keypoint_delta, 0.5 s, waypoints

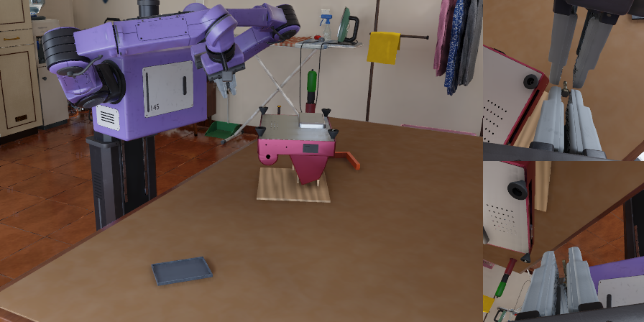R -31 278 1358, 11 82 56, -92 29 -24, 14. L -44 269 1396, 38 77 -52, -92 29 -25, 8. Base. Camera 587, 0 33 94, 100 -1 0

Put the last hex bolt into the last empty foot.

R482499441499507490499505489 L504489502504502506488512509 B500500500
